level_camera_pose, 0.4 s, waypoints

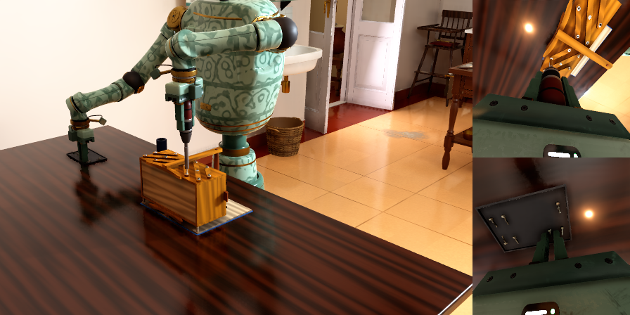R -571 740 1917, 0 100 0, 68 0 -73, 11. L -134 446 1419, 1 100 0, 52 0 86, 35. Base. Camera 757, 0 36 93, 100 -1 0
R357685729500600500568500427011 L466611605501600500552500586035 B500500500

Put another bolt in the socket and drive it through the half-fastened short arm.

R357686730 L466612605500600500551500586025
